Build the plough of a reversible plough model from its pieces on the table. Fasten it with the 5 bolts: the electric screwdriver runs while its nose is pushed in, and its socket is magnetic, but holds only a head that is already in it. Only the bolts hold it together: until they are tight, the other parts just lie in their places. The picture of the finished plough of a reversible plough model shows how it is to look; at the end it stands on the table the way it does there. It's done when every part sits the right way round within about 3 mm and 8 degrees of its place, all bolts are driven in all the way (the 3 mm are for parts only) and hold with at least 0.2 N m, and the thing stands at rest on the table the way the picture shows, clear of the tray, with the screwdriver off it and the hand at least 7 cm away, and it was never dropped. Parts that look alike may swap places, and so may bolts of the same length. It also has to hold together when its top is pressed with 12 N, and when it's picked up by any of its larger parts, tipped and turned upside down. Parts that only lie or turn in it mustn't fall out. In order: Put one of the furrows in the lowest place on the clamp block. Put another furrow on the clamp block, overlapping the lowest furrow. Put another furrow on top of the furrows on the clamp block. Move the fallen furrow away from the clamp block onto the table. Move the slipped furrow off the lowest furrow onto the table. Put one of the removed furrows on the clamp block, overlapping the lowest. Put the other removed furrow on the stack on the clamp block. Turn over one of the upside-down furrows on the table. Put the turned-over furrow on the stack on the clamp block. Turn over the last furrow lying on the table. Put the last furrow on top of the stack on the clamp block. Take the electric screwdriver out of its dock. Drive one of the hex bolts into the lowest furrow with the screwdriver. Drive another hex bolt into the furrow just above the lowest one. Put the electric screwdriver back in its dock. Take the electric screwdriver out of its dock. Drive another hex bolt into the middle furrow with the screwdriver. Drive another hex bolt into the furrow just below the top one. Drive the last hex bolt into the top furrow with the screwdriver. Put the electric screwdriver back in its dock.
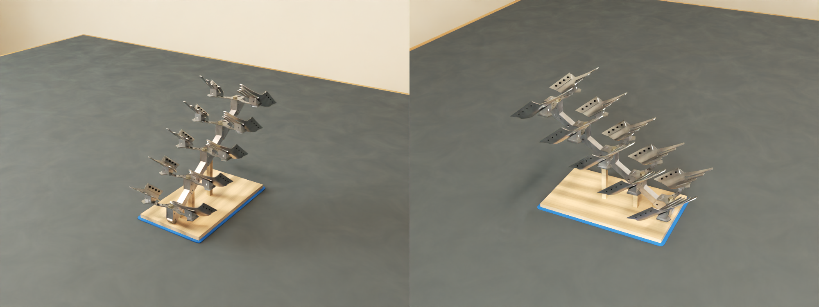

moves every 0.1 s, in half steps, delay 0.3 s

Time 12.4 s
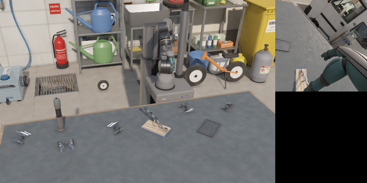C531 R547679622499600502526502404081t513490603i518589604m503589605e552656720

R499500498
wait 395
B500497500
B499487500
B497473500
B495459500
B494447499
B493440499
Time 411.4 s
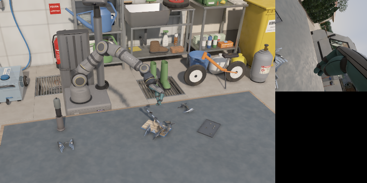C531 R531717583494586449572468438000t511551598i517531601m504534601e450672668

R481456483520520488500i498486491
R476482482525526485500
R473502478528532482500t506518487
R473514478528536482500t503499501i500499499m500503502
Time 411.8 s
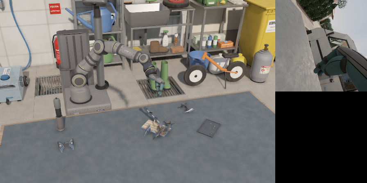C531 R530702581494588453568469433000t511552597i517532601m504534601e446668663

R471520477530538481500
R469520478530538481500t503500501i499497499
R469520479530538481500t505521485i497483489m501495497
R468520482528538482500i498482488
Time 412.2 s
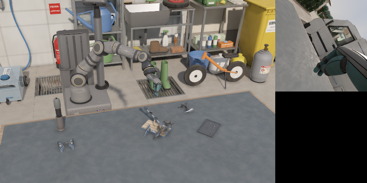C531 R526703579495594467552474419000t512550598i517534602m504534601e447669660

R469522484529540484500t505514491i499487492m500498499
R469522486529540484500t505510493i499491494m500499499
R469520486529542484500t505513490i499489493m500497498
R471520485526542482500t505518486i498484489m500495497
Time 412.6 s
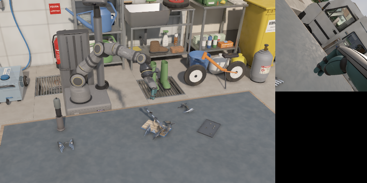C531 R522706577500599484532484407000t511553597i517532601m504534601e448670657

R469520486527542484500i498485490
R469522486525542485500t505517487
R470522488525542485500t505516488
R470522490525542485500
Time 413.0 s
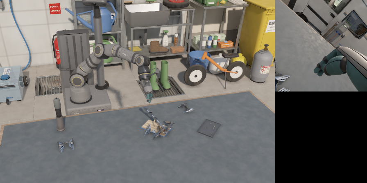C531 R517710575508600498509497400000t512554596i517532601m504533600e449671654

R469522492525542487500
R468522490525544487500
R469522492524544489500
R469522492524544489500
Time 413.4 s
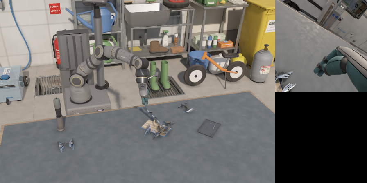C531 R513714574517598508486511402000t512554596i517532601m504532600e449672651

R470522496524544489500
R470522496524544489500
R470524498524544489500
R470522498525544491500
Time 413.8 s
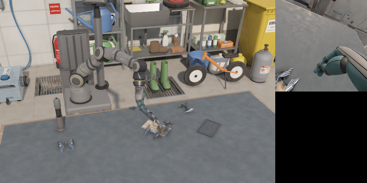C531 R509717573526595516464525410000t512554596i517532601m504532600e450673649

R470522498523544492500
R470520498523544494500
R470522498523546494500
R470522498524546496500t505514490i498487491m500498499
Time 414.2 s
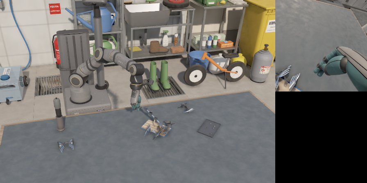C531 R505721573536591521446539425000t512554596i517532601m504532600e450674646

R471522500524546496500t503502499i500497498m500504502
R471522502524544496500t501485506i501510503m499512505
R471522502524544496500t501477508i501515504
R470522504522544498500m499515506
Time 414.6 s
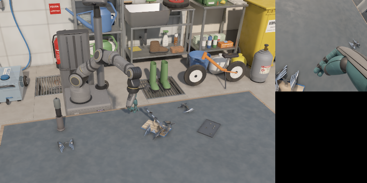C531 R501724573545587522431549446000t512554596i517532601m504532600e450675643

R470522504522544498500t501477508i501514504m499516506
R471522506523542500500t501478508i501515505m499513505e503508489
R470524504525542499500m499514506
R472524506525542501500t501476508i501516505
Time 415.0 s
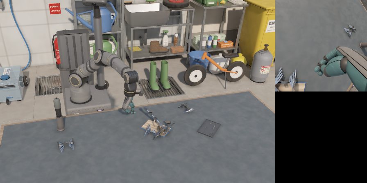C531 R497728574551583521422555471000t512552596i517535600m504535599e449676640

R472524504525544501500
R472522506525544501500t501475509i501517506m499516507
R471522506526544503500i501517506m499517507
R471522508526544503500i501518506
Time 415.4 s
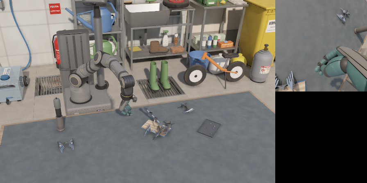C531 R493732575556581518418557497000t512551596i517535599m504535598e450677638

R471522508526544505500
R472524510526542505500m499517508
R472524510526542505500
R474522509526540505500
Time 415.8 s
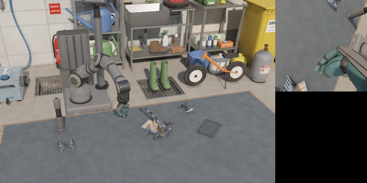C531 R489735576559579515420555525000t512551595i517535599m504535597e449678635

R475520507524536506500
R481516505522528504500
R485512504516520504500
R490508503511514503500
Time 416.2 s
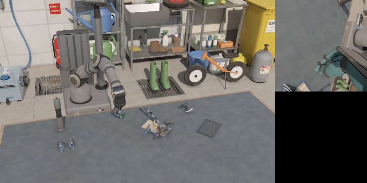C531 R485739578560579513427547550000t512551595i517535599m504536597e448679633

R494502502
hold
hold
hold
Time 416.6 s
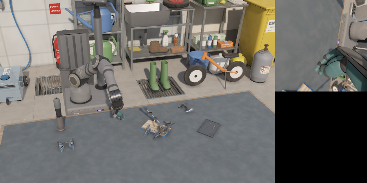C531 R483741578560579513433541562000t512551596i517535599m504536597e448680631

hold
R498500499
hold
B500503500
B500513500
B500529500
B500544500
B501552500
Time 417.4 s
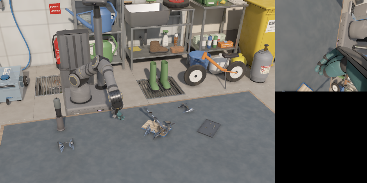C531 R483741578560579513433540563000t512551596i517535599m504536598e448680630

B501552500
B501544500
B500531500
hold
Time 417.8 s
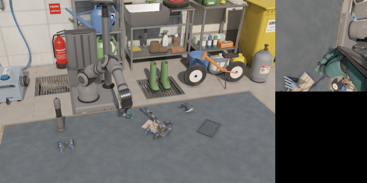C531 R498741583560579513433540563000t512551596i517535599m504536598e463680634

hold
Rt501475509
hold
hold
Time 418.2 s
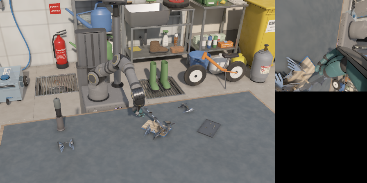C531 R511741586559579513433540563000t512551596i517535599m504536598e476680638

hold
hold
hold
hold
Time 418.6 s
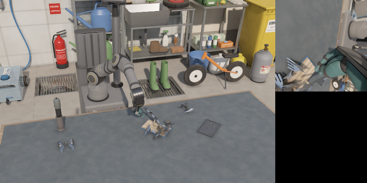C531 R511741586560579513433540563000t512551596i517535599m504536598e476680638

hold
hold
Rm499515507
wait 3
R500506500
R500516500
R500536500
R500556500
R501562498
R502558499
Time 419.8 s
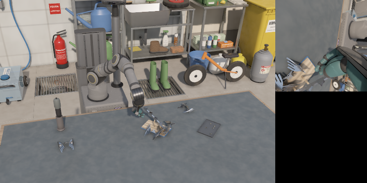C531 R511742586560579513433540563000t512550596i517536599m504536597e476681638

R500540500
hold
hold
hold
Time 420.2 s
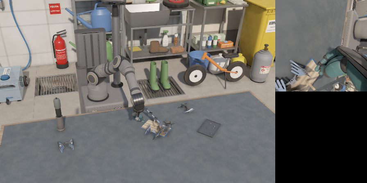C531 R511751586560579513433540563000t512550596i517536599m504536597e478683637

hold
hold
hold
hold
hold
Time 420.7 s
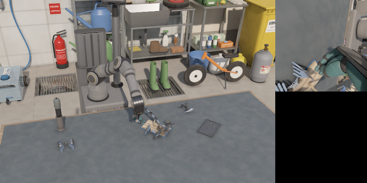C531 R511754586560579513433540563000t512550596i517537600m504536597e478684636

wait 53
Rm499517508
Rt501471508i501522506m499522508
Rt501467508i501527506m499527508
Rt501464508i501533505m499532508
Rt500458508i501532506m499530508
Rm499526508
Rt500461508m500521506
Rt502480501i500516501m501511501
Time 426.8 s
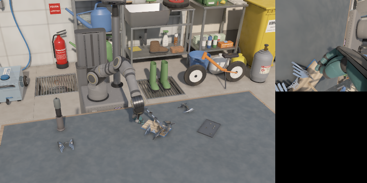C531 R511754586560579513433540563000t513548596i517538599m504541596e478684636

hold
hold
hold
hold
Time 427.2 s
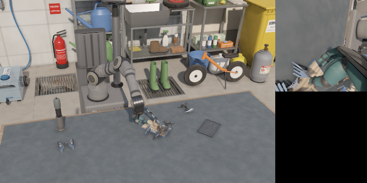C531 R511754586560579513433540563047t512509604i518569606m503569604e478684636

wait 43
Rt500502500
Rt500509500i499496500m500498500
Rt501518499i499490500m500495500
R498500501t502530494i499481497m500489499
R496500501502500499500t502529492i500480496m500487498
Rt503530487i500477493m500483497
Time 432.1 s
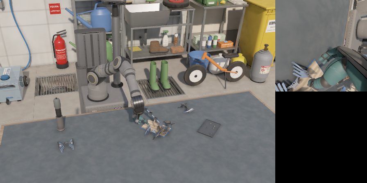C531 R511754586560579513433540563052t513508604i518572606m504573605e478684636

R496500501t502517492i500485495m500487497
R498502501t502513494i500487496m500489498
R502508501502500499500t501509497i499488496m500493499
R509516502t502512495i499486495m500494500
